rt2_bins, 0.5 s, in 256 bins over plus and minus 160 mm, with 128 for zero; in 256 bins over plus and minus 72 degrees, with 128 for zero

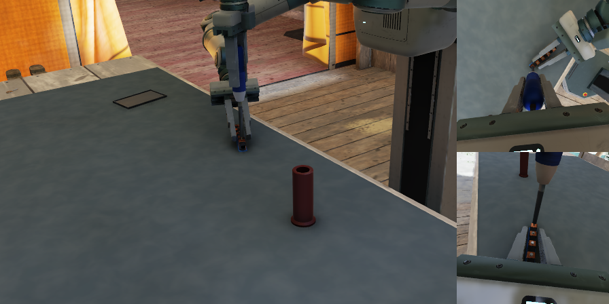R 618 20 29, 36 77 -53, 91 -42 0, 26. L 631 45 184, 0 0 -100, -84 -55 0, 33. Base. Camera 1254 1118 573, -43 -80 -42, -86 50 -6

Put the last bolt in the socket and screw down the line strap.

0 129 130 125 128 128 128 204 129 128 127 128 128 128 210 128 128 128
